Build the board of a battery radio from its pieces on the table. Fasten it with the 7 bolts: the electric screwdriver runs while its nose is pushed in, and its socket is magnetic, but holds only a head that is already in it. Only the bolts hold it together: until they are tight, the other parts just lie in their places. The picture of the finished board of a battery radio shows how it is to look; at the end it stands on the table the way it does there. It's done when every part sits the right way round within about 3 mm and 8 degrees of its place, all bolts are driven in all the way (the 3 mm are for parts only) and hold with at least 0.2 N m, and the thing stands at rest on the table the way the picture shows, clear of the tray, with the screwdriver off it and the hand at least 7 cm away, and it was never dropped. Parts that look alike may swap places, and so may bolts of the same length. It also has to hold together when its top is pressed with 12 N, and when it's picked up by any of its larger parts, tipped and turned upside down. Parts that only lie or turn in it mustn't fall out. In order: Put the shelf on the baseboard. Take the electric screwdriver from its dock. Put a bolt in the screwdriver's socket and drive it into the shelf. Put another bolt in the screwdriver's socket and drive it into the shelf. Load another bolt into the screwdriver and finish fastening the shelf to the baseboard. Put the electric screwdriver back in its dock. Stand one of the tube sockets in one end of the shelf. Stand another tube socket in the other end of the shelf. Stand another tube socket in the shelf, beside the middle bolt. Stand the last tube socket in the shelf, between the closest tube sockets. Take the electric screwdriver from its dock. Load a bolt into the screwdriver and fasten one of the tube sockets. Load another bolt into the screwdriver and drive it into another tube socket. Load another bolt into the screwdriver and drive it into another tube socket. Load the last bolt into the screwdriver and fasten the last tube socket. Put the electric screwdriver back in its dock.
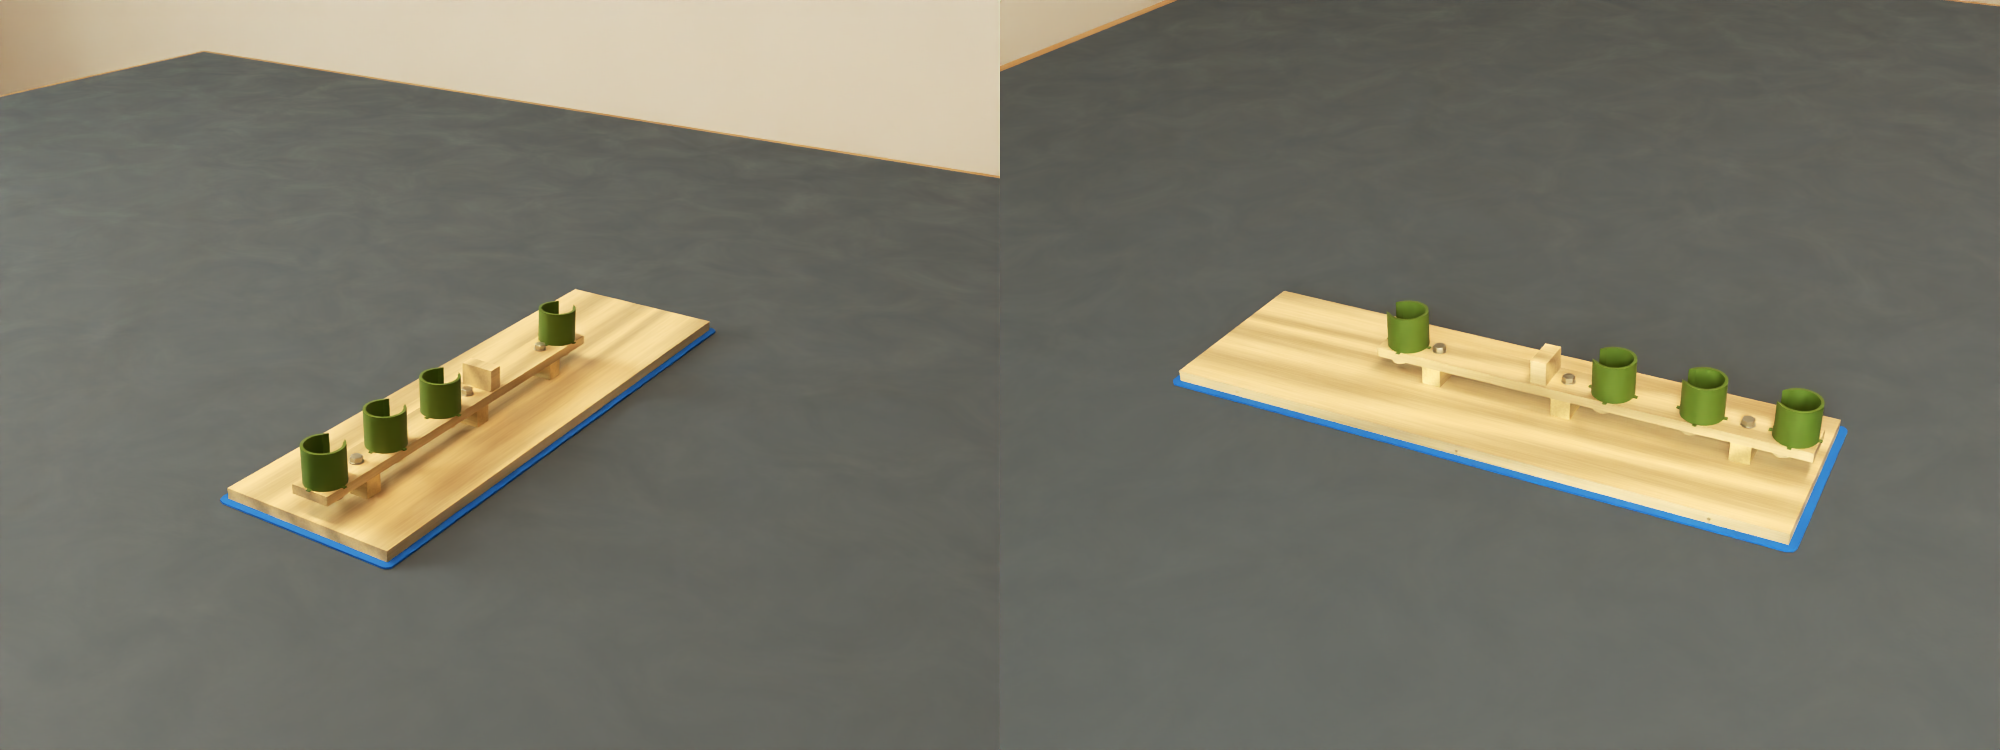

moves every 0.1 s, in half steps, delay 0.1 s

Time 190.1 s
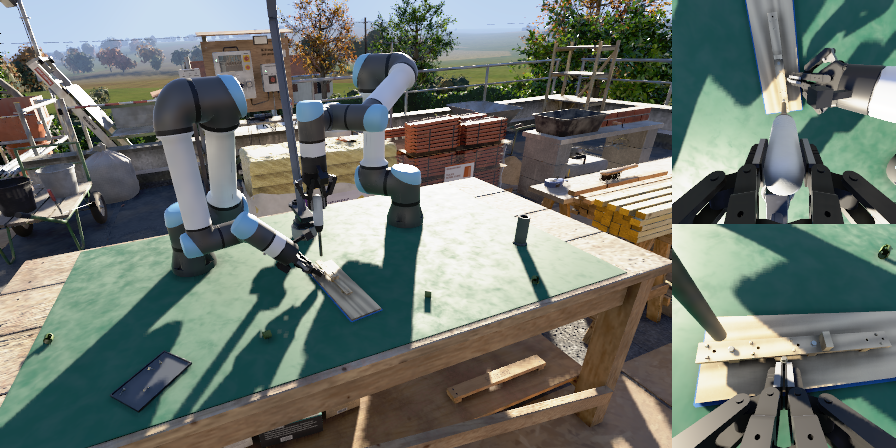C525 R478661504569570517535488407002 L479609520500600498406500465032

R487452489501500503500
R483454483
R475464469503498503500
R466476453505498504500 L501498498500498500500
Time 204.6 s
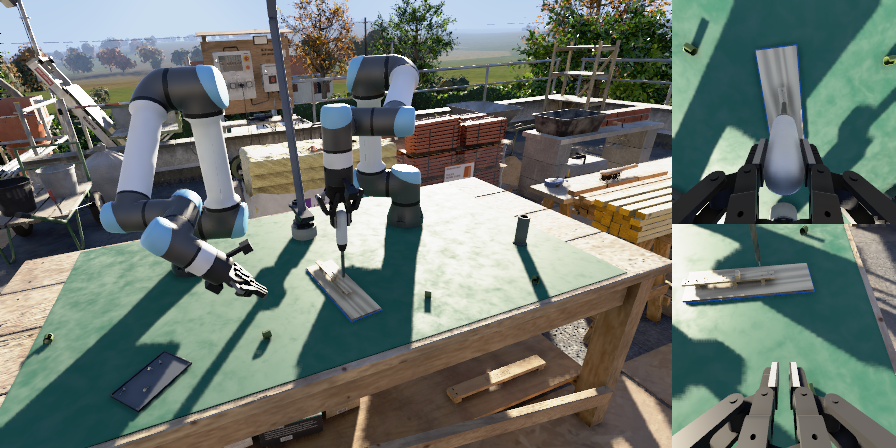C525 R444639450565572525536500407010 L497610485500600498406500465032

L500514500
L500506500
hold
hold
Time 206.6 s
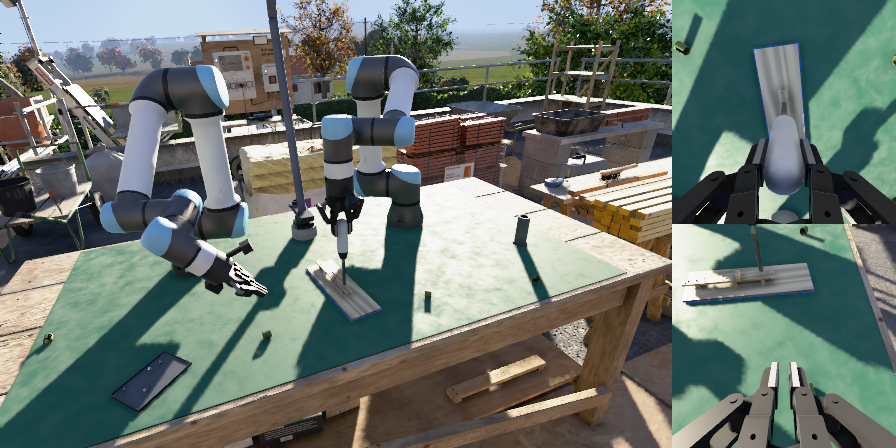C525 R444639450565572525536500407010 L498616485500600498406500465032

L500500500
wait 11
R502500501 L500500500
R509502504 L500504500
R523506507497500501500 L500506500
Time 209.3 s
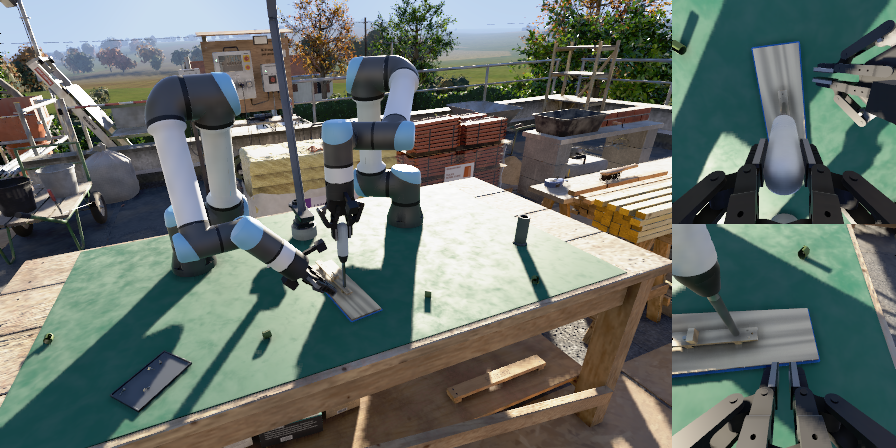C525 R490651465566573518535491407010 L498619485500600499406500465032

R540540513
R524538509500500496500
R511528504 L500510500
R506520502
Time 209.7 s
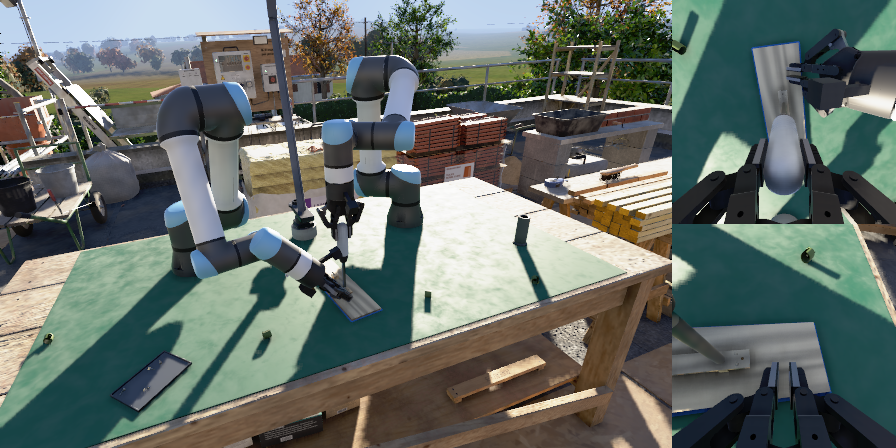C525 R499659468568571517535489407010 L498619485500600499406500465032

R502514501
R500510500
R498508499
hold
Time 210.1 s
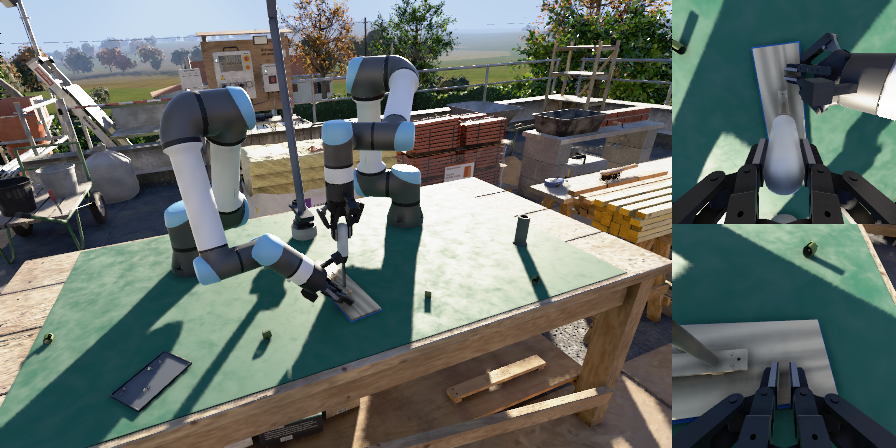C525 R500662468569570517535488407010 L498619485500600499406500465032

R500508500
hold
L500510500
hold
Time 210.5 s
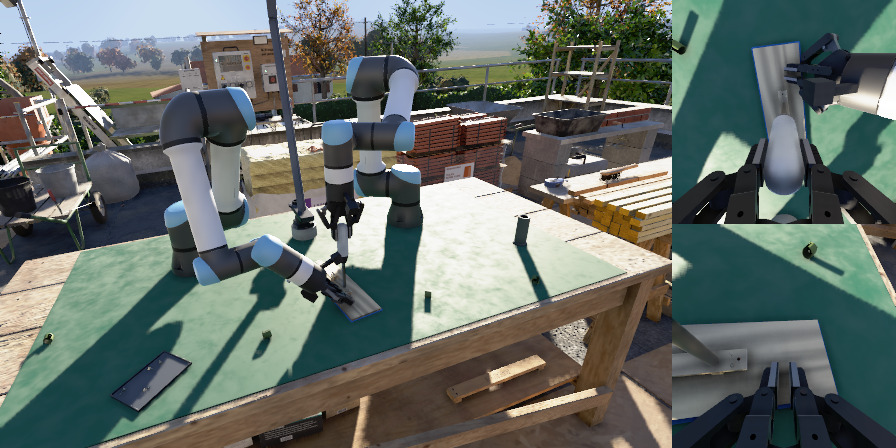C525 R500662468569570517535488407010 L498619485500600499406500465032

hold
hold
hold
hold
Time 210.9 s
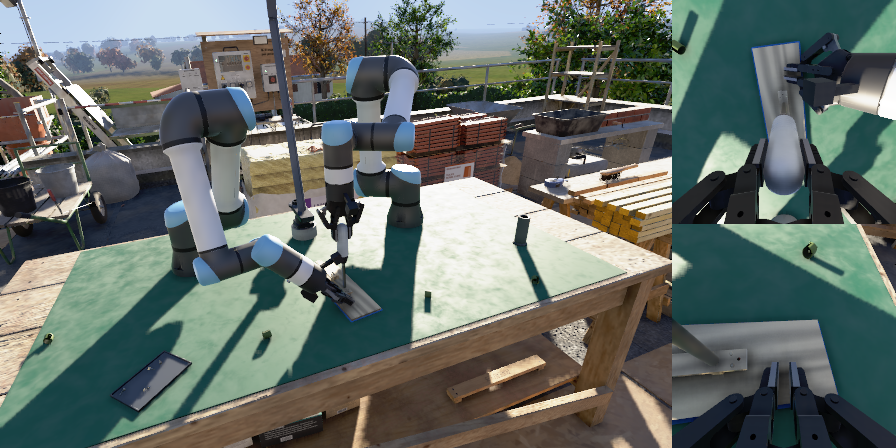C525 R500662468569570518535489407010 L498619485500600499406500465032

hold
hold
L500510500
hold
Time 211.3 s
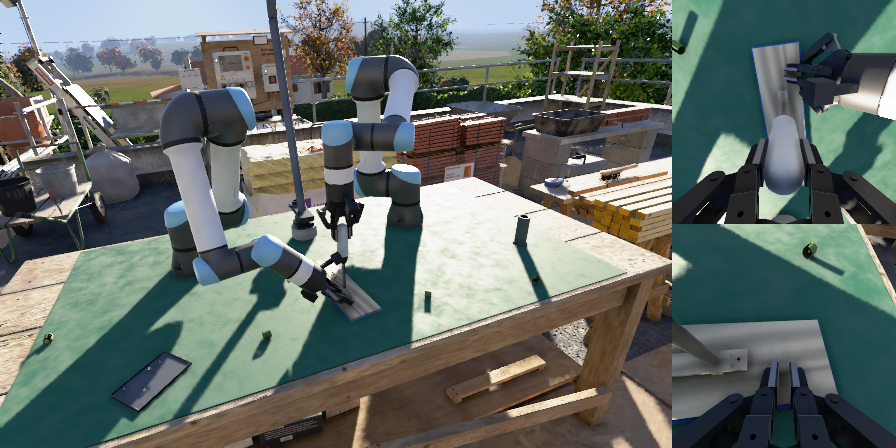C525 R500662468569570518535489407010 L498619485500600499406500465032

hold
hold
hold
hold
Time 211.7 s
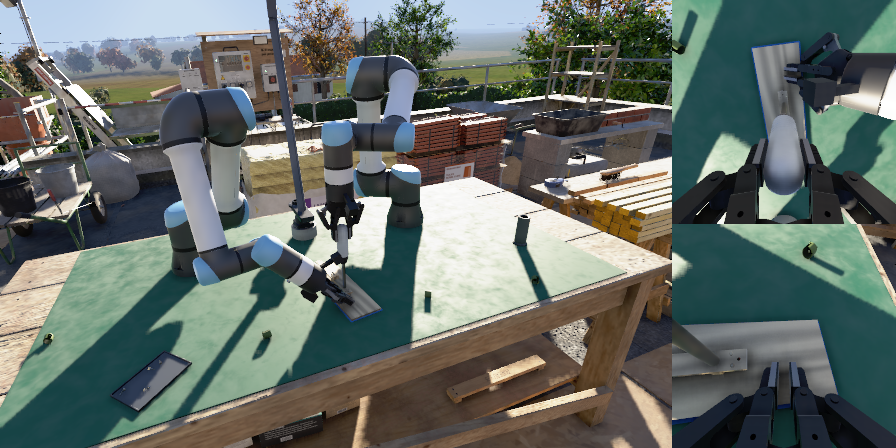C525 R500662468569570518535489407010 L498620485500600499406500465032

hold
L501508503
L501508503
hold
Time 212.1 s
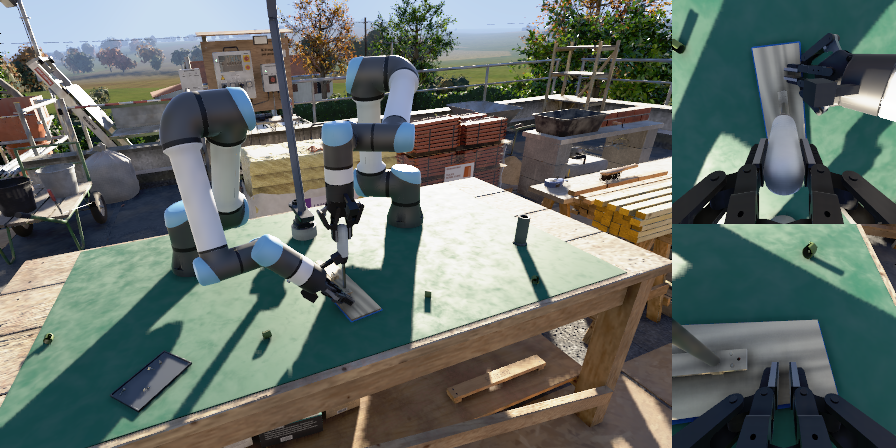C525 R500662468569570518535489407010 L498620485500600498407499464032

hold
hold
hold
hold
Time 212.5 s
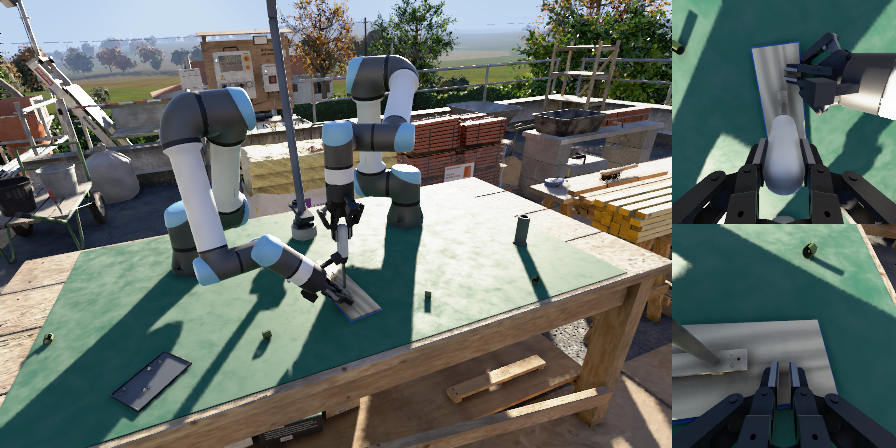C525 R500662468569570518535489407010 L498620485500600498406499465032

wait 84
L500506500
L500500500
L500490500
L500476500
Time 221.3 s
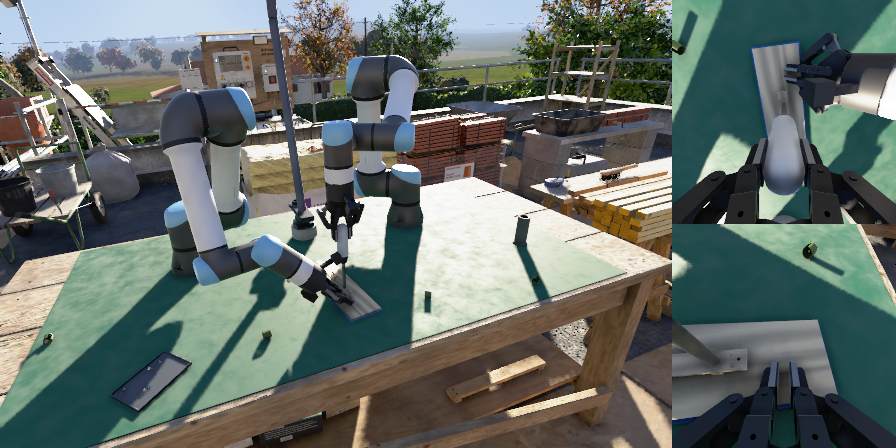C525 R500662468569570518535489407010 L498619485500600498406499465032

R498504499 L504460501
R498498499 L511450506
R496486499 L522454510
R494470498 L539464517501502498500
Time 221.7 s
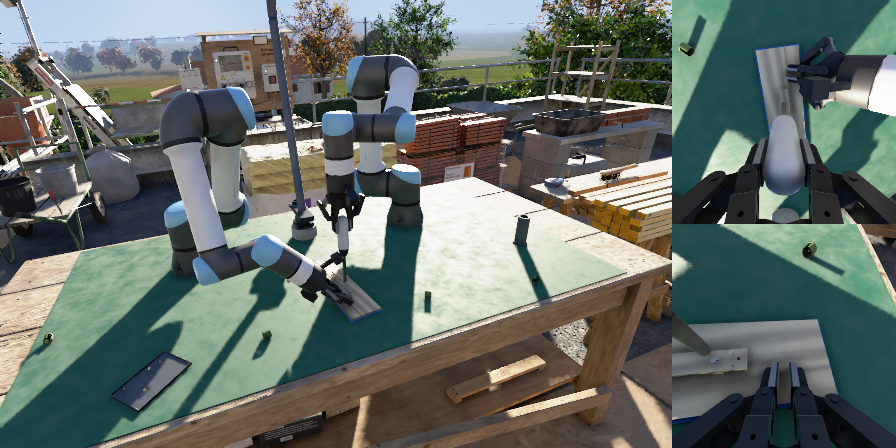C525 R500662468569570517535489407010 L499612486500600498406499465032

R488458498497500501521 L557476524501504498500
R480452497 L575482528
R470454495495500502500 L585484534500502500500
R454466491490500503500 L593484537500504500500
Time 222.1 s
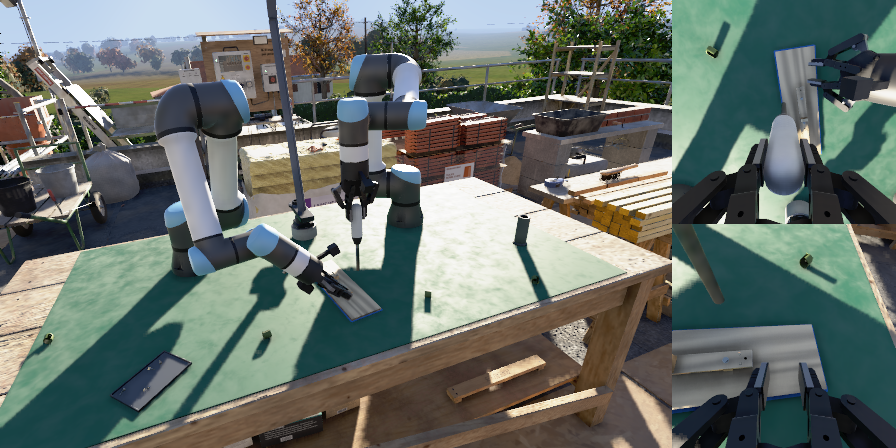C525 R497654467569571516535488407031 L511606491500600498406500466032

R438480489485500505500 L595484538501504498500
R422490486483500506500 L595486538501504498500
R412496484480500507500 L593486537
R404498483479498511500 L594486540501502498500
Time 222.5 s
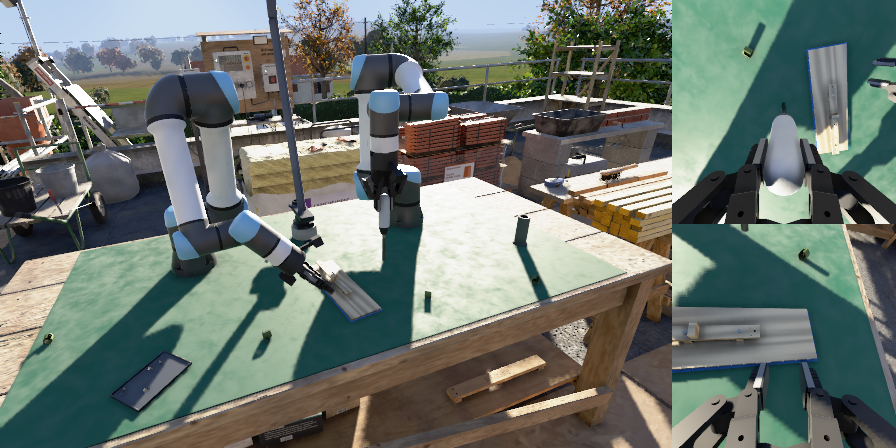C525 R484649465567574509535479409031 L531604499500600498405499469032

R399498484480498514500 L595486538501504498500
R400498482480498514500 L593486537501504498500
R402498482482496515500 L593486537
R400498482482496515500 L594486540501504498500
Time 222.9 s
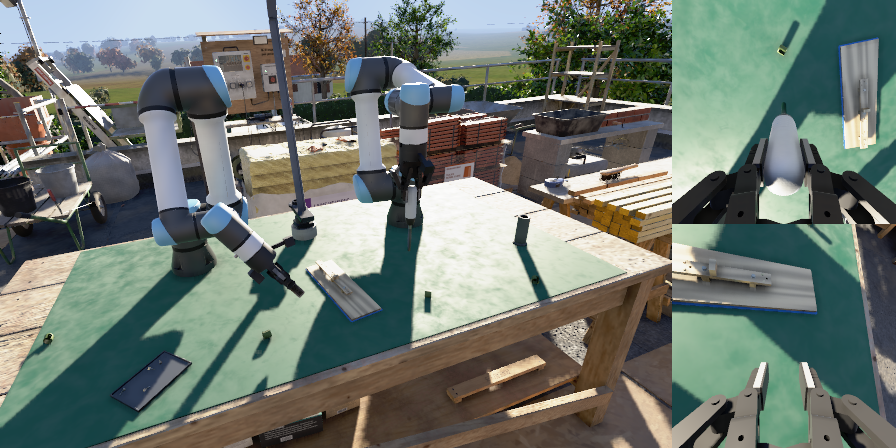C525 R460648461561579497539467414031 L554601508500600498404499472032

R398498481484496515500 L594486540
R401500480485496518500 L593484537503504497500
R401498480485494518500 L595484538503504497500
R400496482487494518500 L597484538501504498500
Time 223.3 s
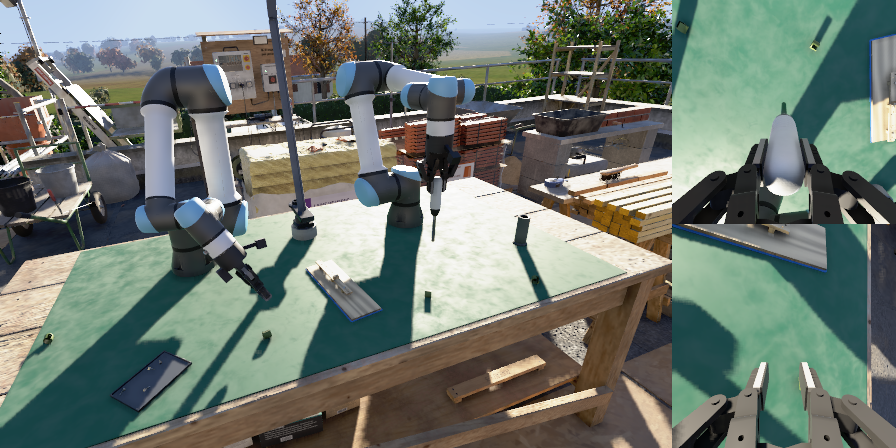C525 R442647458554583490544461419031 L572598516500600498403500474032

R397496483489494519500 L597486537
R397496483490494520500 L596486536501502498500
R397496483490494520500 L596484536501504498500
R400496482490494520500 L596484536501504498500
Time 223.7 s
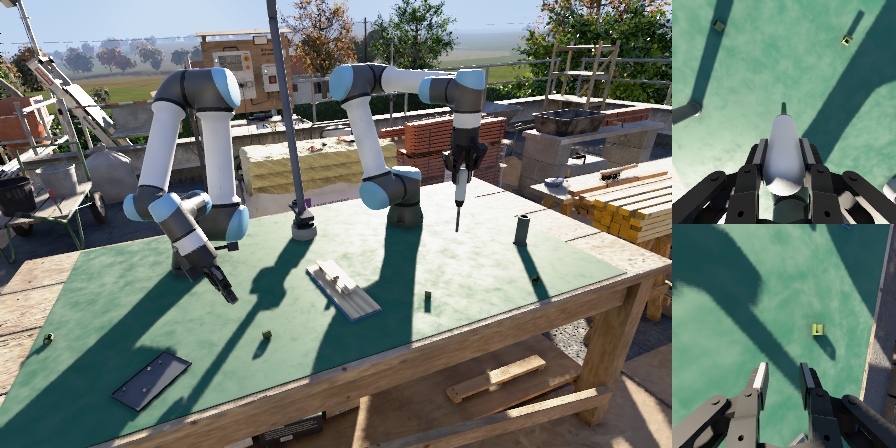C525 R420646454545588484552459425031 L592596524500600498403500476032

R399496484493494519500 L597484538503504499500
R399496484495492519500 L595484538
R397496485497492520500 L597484538501504498500
R397494485497492520500 L597488538
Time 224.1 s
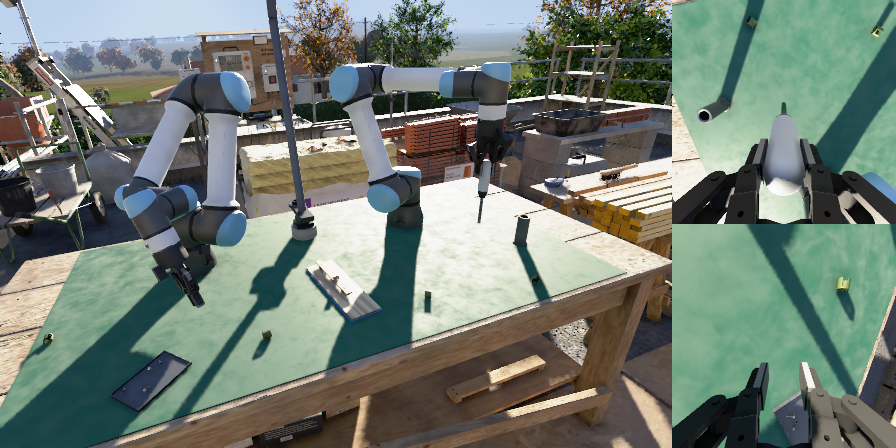C525 R396645450534592480562462431031 L615592534500600499402500479032

R399494484499492519500 L596490536501502498500
R400496482500490517500 L596496536
R397496483500490517500 L595500538501502498500
R397496483502490518500 L593504537
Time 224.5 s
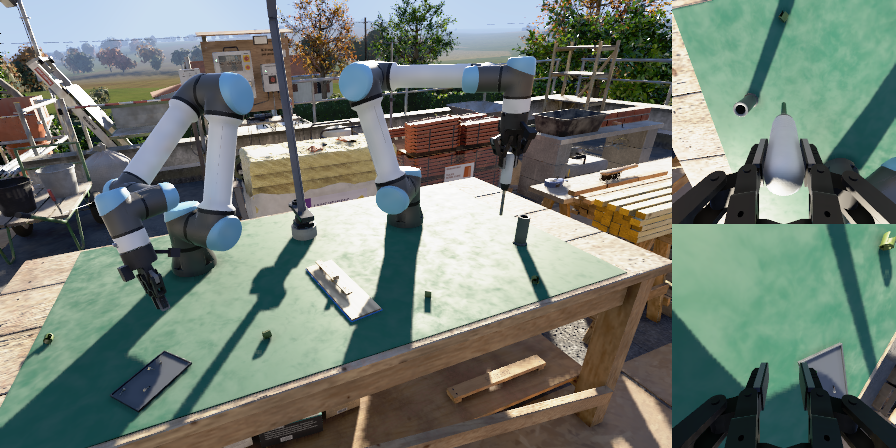C525 R377644447525595481570468436031 L633591541501600499402500481032

R397496483502490518500 L586504532
R397496483504490517500 L573504527
R397496483504490517500 L554502520
R399498484505490515500 L534502513
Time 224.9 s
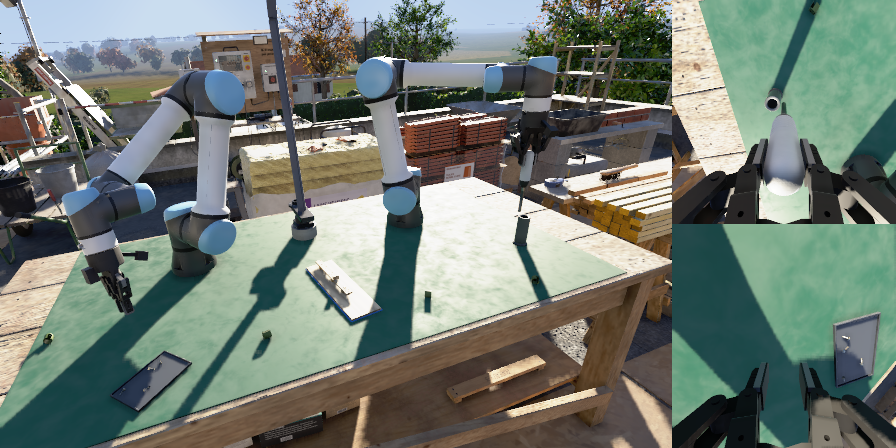C525 R355643444516597484578477441031 L651592548501600499402500482032

R400498482506490513500 L519502507
R400498482508488514500 L507506503
R399496484508488512500 L502514501
R397496483508488512500 L500526500
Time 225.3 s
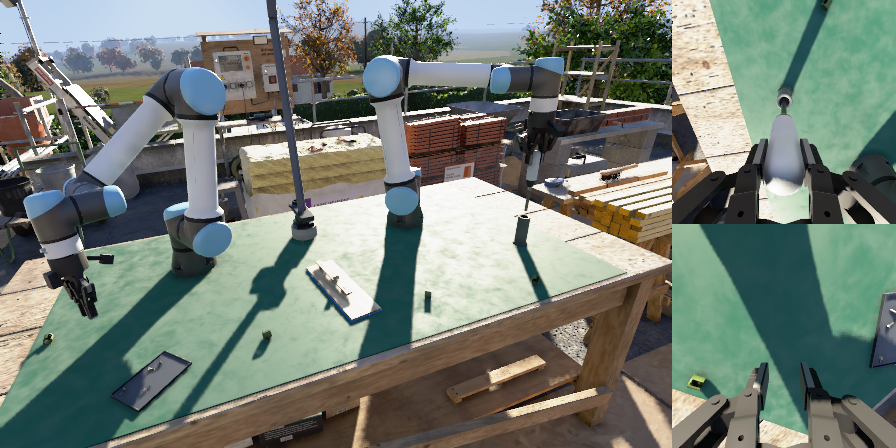C525 R334643440508599489584487447031 L656593550501600499402501482032

R397496483507488509500 L500538500
R401496486508490507500 L498550499
R411496488508490507500 L498556499
R427496490508490507500 L500558500
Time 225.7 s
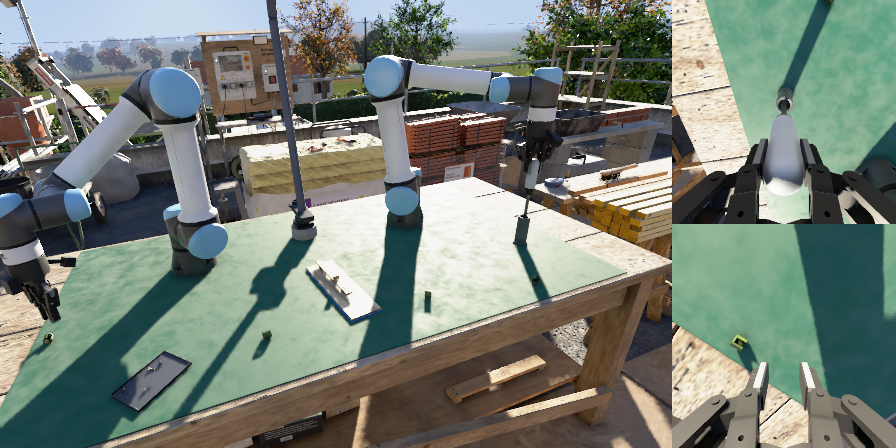C525 R312642437504600495589495454031 L656601550501600499402501482032

R441498491507494505500 L500554500
R463500495503496503500 L500542500
R480500497 L499530502
L499520502
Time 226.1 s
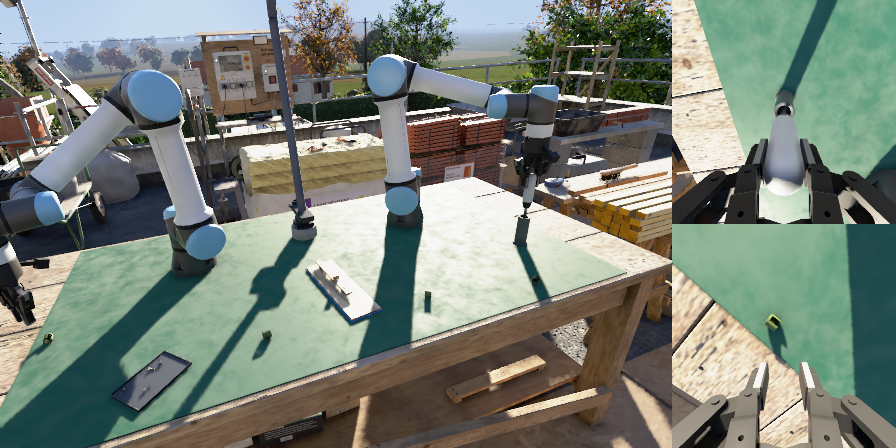C525 R299641435501600500591499459031 L656613550501600499402501482032

R498500499502500501500 L500510500
hold
hold
hold
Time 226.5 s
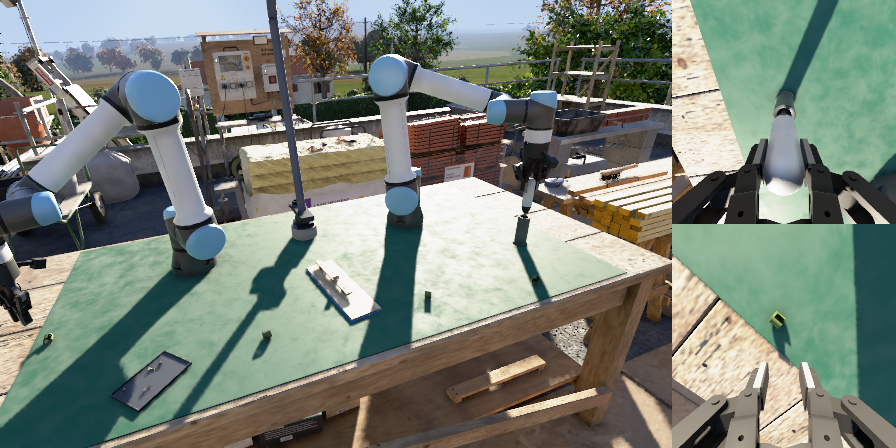C525 R298641435500600501591500459031 L656616550501600499402501482032

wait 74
R502502501500502500500 L500500500
R502502501502508501500 L499504497
R502504501506520500500 L499508497
R503508499510532502500 L498512499
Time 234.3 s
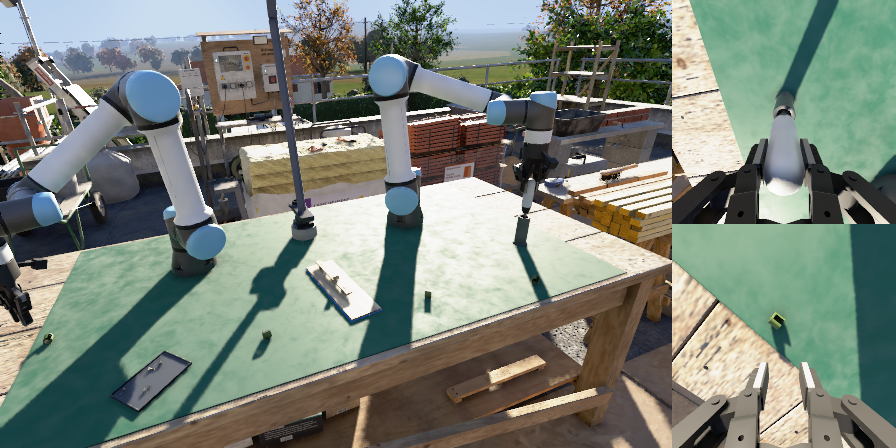C525 R299641435500600502589501455031 L656617550501600499402501482032

R503510499514544503500 L500514500
R504512500519554507500 L500514500
R506514500522560510500 L500514500
R506516500520564514500 L500514500
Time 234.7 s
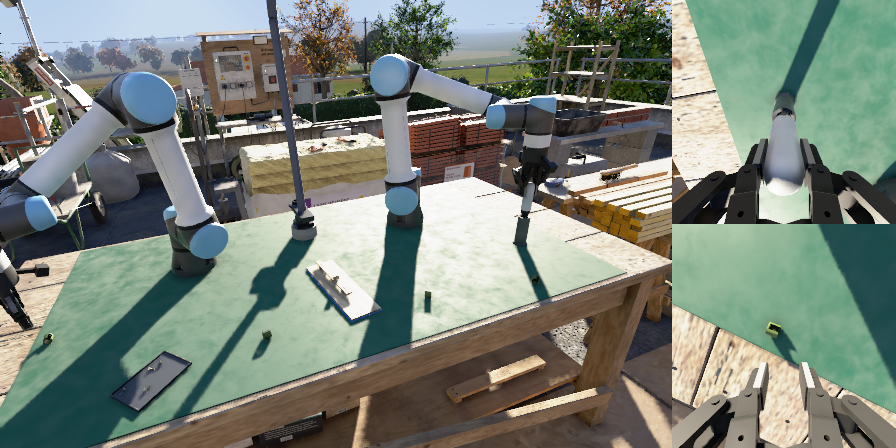C525 R299644435499599514568511428031 L656620550501600499402501482032

R504514500519562518500 L500512500
R504514500519562522500 L500506500
R506514500519562524500 L500502500
R506514500517560528500 L501502498
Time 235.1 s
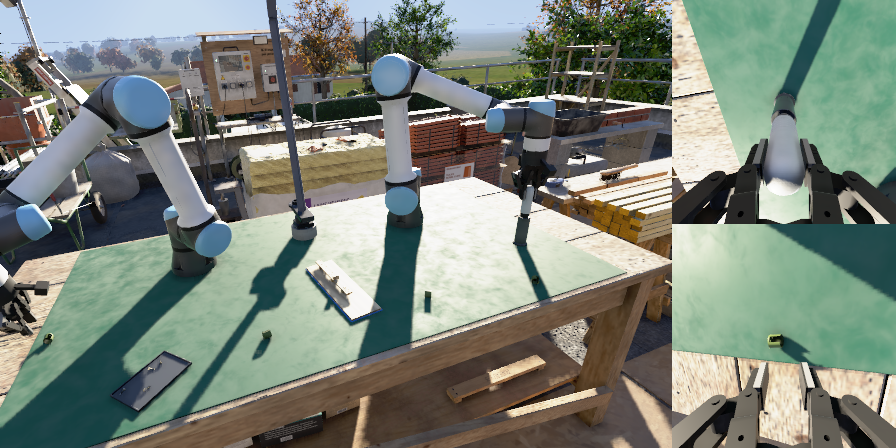C525 R301647435495595530525530408031 L656622550501600500402501482032

R504514500516558532500
R505514498515556533500 L498500499
R504514500514554537500
R504514500511552540500
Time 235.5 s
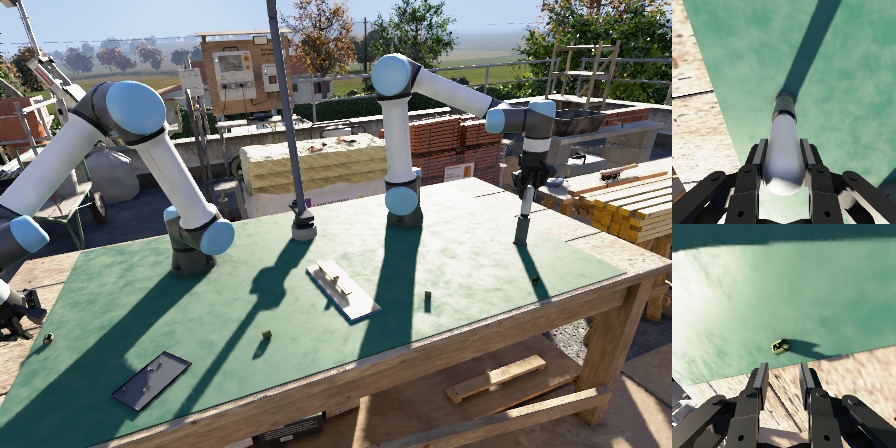C525 R302650435489589544476541412031 L656623550502600500402502482032

R507516498510552542500
R505514498507550543500
R504514500506546547500
R504512500503544548500
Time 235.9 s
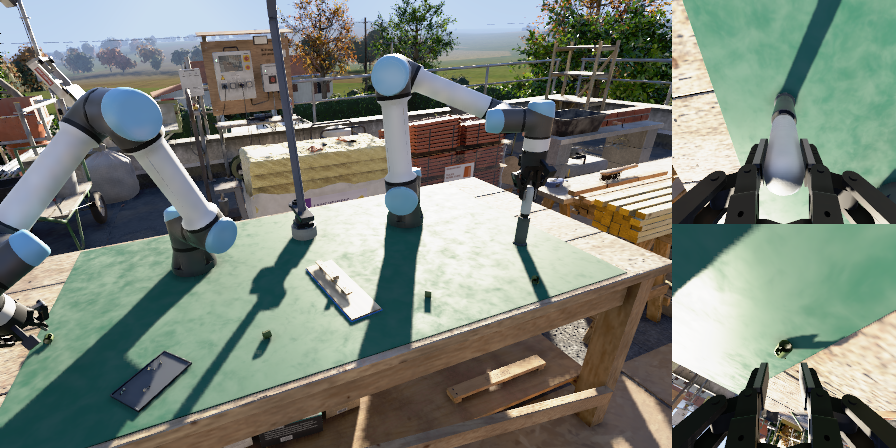C525 R303653435480581556434531432031 L656623550502600500402502482032

R505512498500538545500
R503510499500530539500
R503508499500520530500
R500506500499512519500
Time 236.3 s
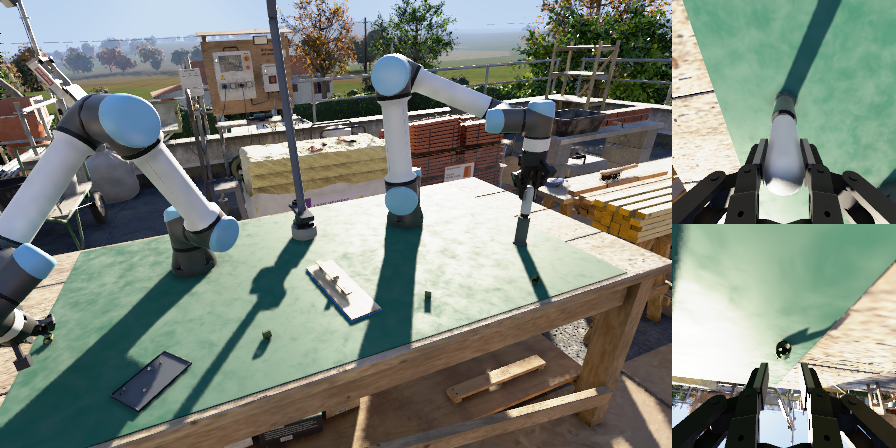C525 R303655434471572563412506452031 L656623550502600500402502482032

R500502500500506511500
hold
hold
hold
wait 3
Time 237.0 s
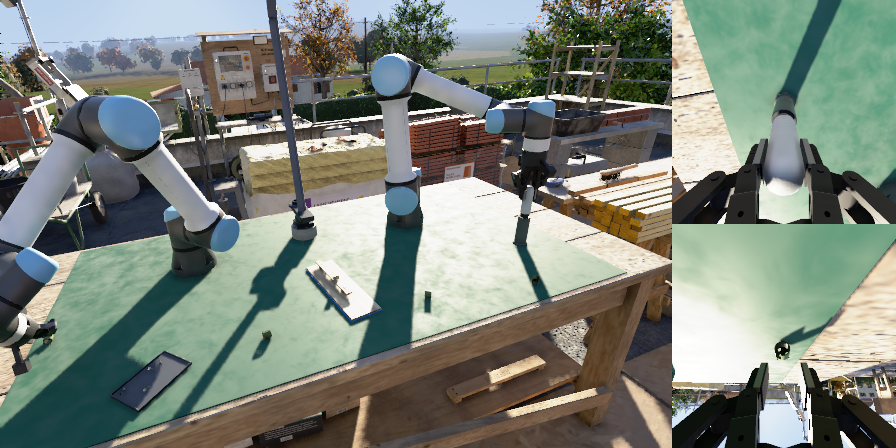C525 R303656434469570564410500455031 L656623550502600500402502482032

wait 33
R499502502500502500500 L501502498499500502519
R499506504
R496512509 L499498497
R494518517 L499492502
R492522522 L499484502
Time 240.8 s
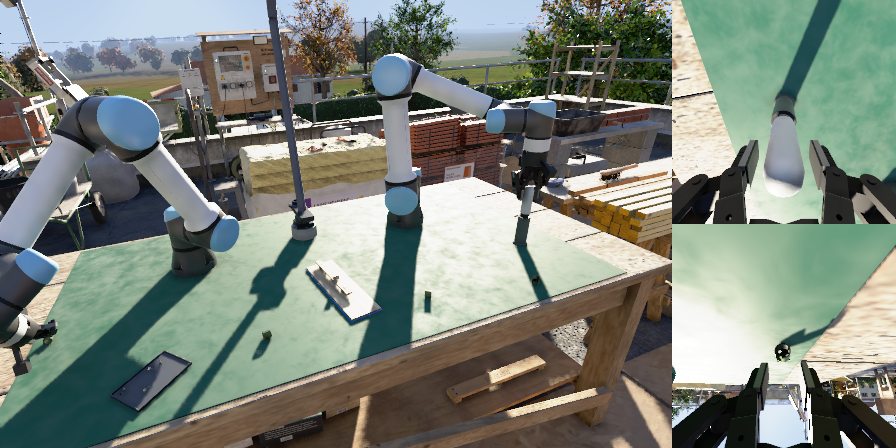C525 R303657436469570564410500456031 L656623550501600500402501482051

R492522522 L500472500
R491522518 L501458498
R493516512 L500444500
R496510509502500501500 L500434500
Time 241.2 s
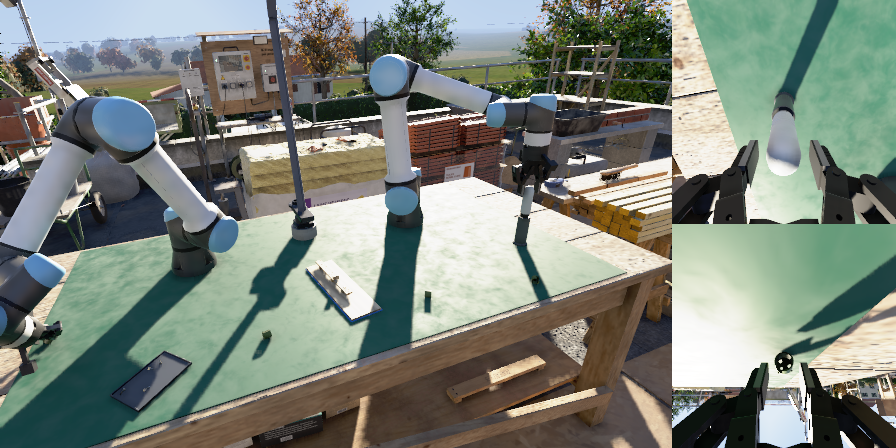C525 R301662440469570564410500456031 L656617550501600499402501482051

R498504506 L500434500
R499504504500500500469 L501438498
L500448500
R500498500 L500462500
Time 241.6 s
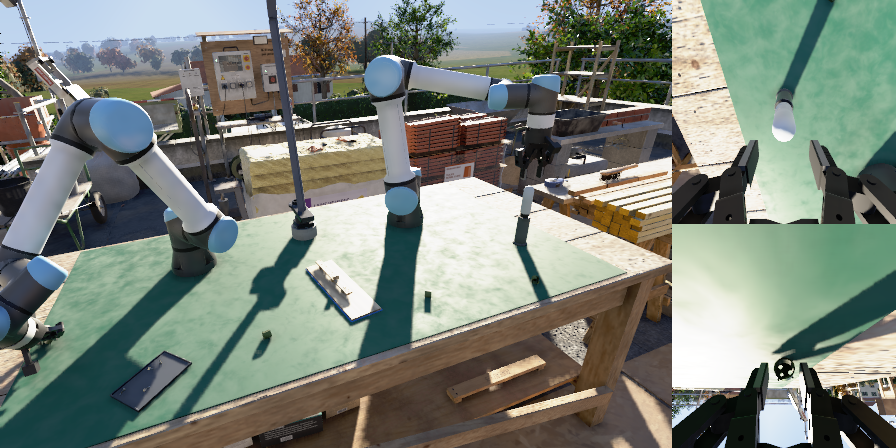C525 R301664442469570565410501456028 L656603550501600499402501482051

R500492500 L502476501
R500484500 L502486501
R500472500
R500464500
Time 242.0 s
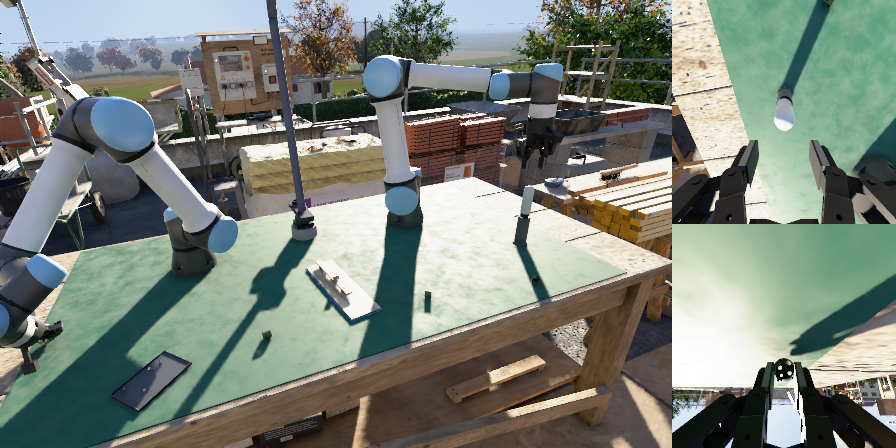C525 R301662442469570565410501456019 L656597550501600499402501482051

R498462499
R498466499
R500476500
R500486500
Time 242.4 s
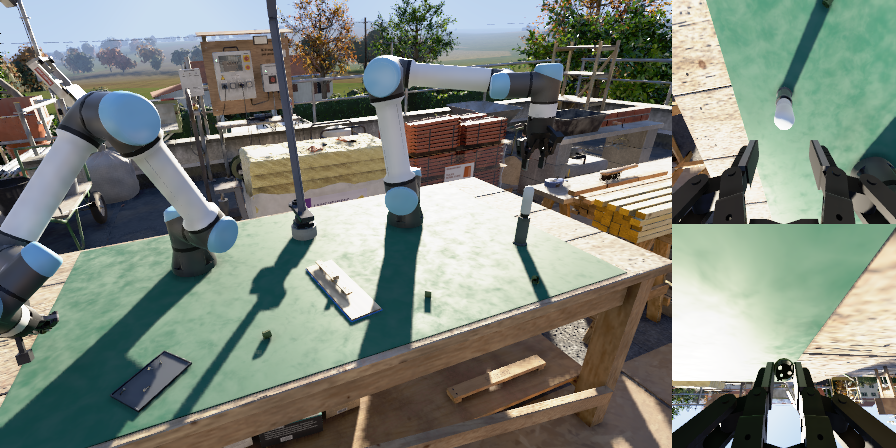C525 R300653441469570564410500456019 L656597550501600500402501482051

hold
hold
R500500500
hold
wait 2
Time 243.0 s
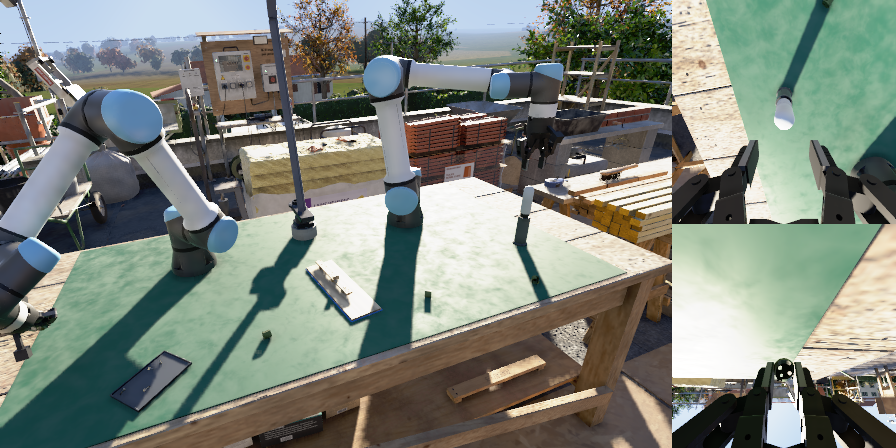C525 R300652441469570565410501456019 L656597550501600500402501482051

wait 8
R504500501500498500500 L499500497500498500481
R509500504501496498500 L498504493502492501500
R520498510503490493500 L495510485504484501500
R538498518505482487500 L492518476507474503500
R555498525504474482500 L489524466511462504500
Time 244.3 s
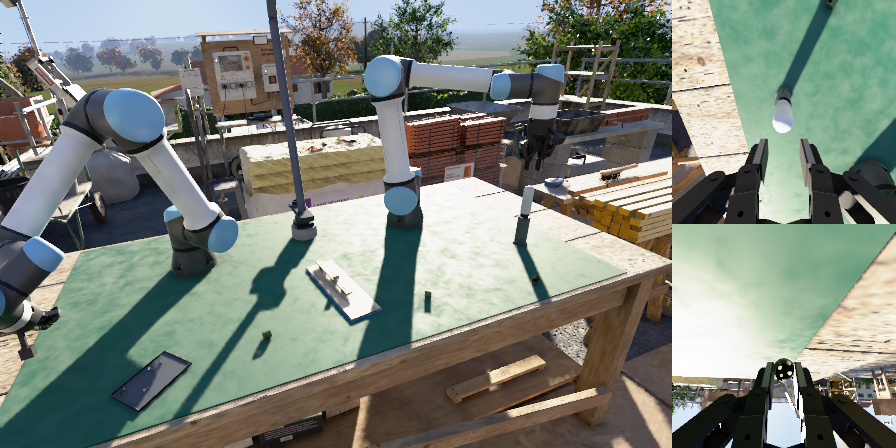C525 R304652443468570564413505451019 L655598548500600502404501473032

R572498531507466477500 L485532456516450504500
R582496537510462474500 L483538449519442501500
R589496542512458473500 L482540444523438496500
R589496542513458471500 L483540442522438493500
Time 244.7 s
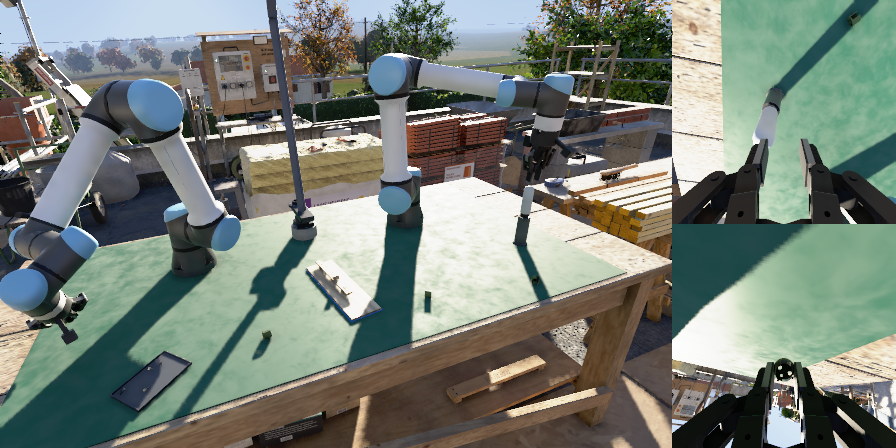C525 R317652449465572560427519434019 L653604539496599511418503444032

R588496539513458471500 L483540442521438489500
R590496540515458471500 L483540442523438485500
R590496540515458471500 L483540442524440481500
R592498541517458472500 L484542441523442479500
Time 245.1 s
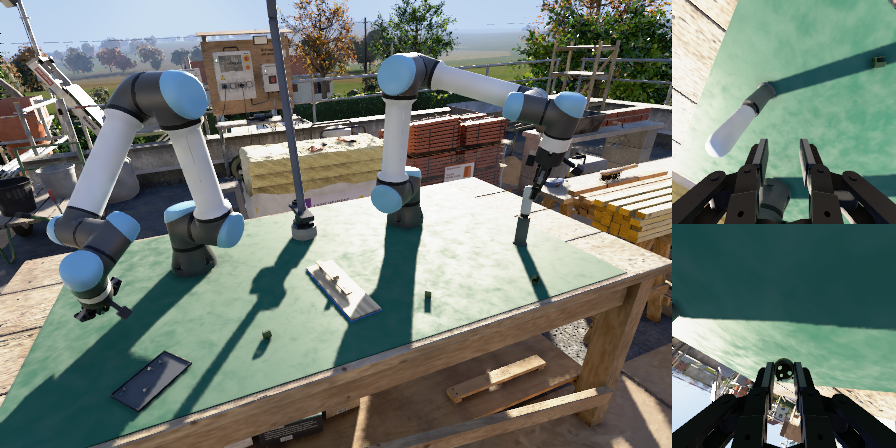C525 R337651458461574555458539418019 L649613527496596526453521414032

R592498541517458472500 L483540442522444474500
R592496541517458472500 L481540442519444471500
R590496540519458473500 L483540442519446467500
R591496543518458475500 L483542442518448462500
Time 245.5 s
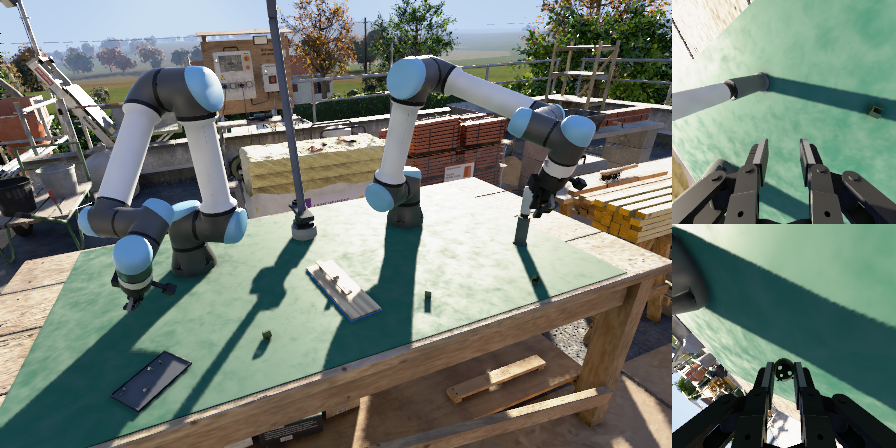C525 R356650467459576551495554416019 L645621514499592540497540408032

R591498543520458475500 L483542442517450460500
R591498543521458474500 L484542441514450456500
R589496542520458475500 L483542442511452453500
R590496540520458475500 L482540444509456452500
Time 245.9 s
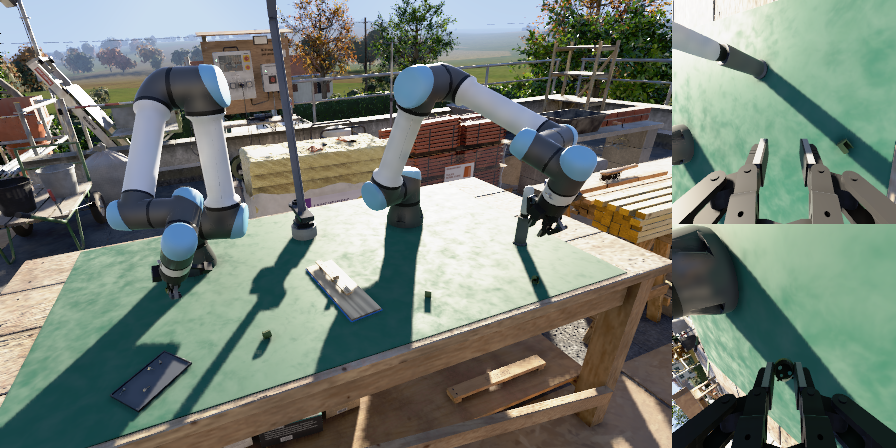C525 R376650476456576547532563429019 L642631501507585553544545422032

R590496540522458476500 L483540442506458449500
R590496540524460477500 L484540445504462448500
R592496541523458479500 L485542448502466449500
R592496541523458479500 L489546455499472457500
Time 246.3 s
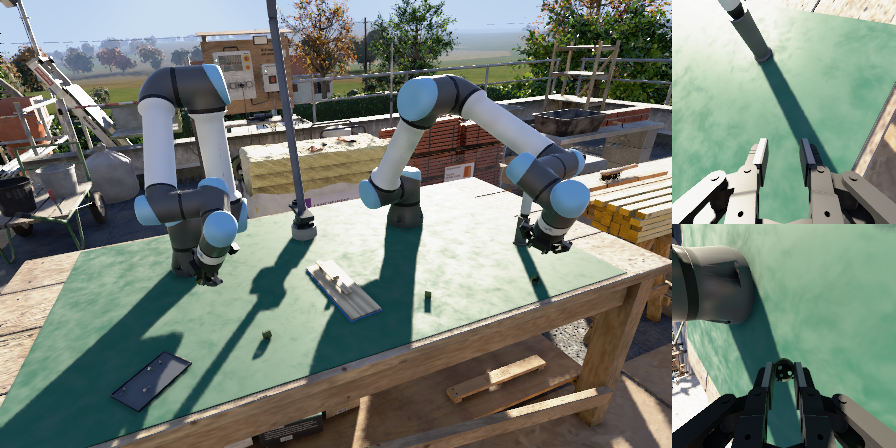C525 R395649485453577544562564455019 L638639488520577561579524444032

R593496541525458479500 L490552464498480465500
R592496541525460479500 L494554476498486476500
R592496541527460480500 L496550488499492487500
R592496541527460480500 L500540496
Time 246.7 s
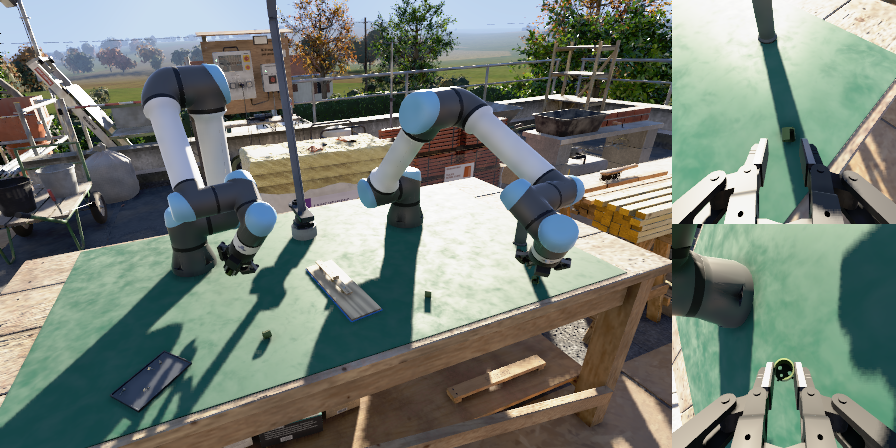C525 R417648495450576541582557494019 L636651480528570565591500460032

R592496541526458482500 L501526498
R592496541526458482500 L502514501
R592496541527460485500
R592496541527460485500
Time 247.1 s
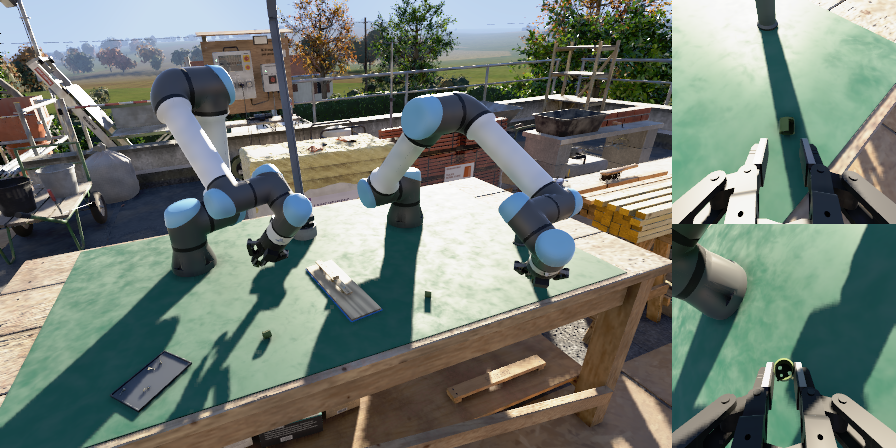C525 R434647503447575539585546527019 L636656480529570565592499460032

R592496541527460485500
R592498541529460485500
R592498539528460487500
R590498538528462487500
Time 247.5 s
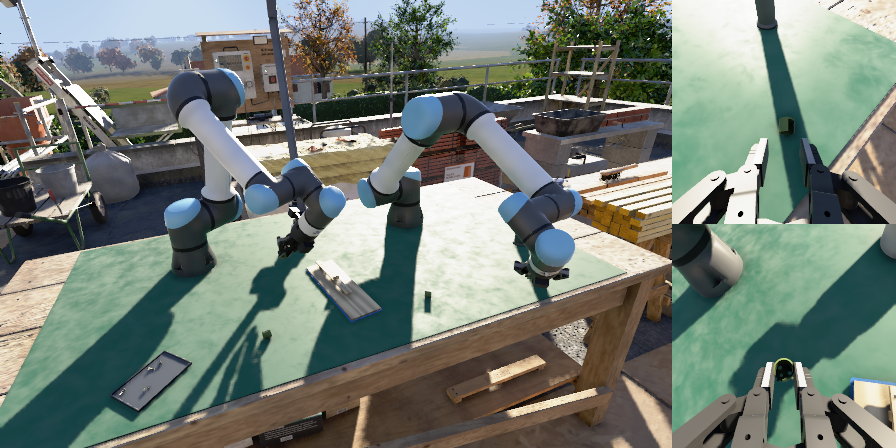C525 R454646512443574536575529560019 L636656480529570565592499460032

R588502537528464489500
R579510534525466490500
R562522528520472493500
R546530519515482495500
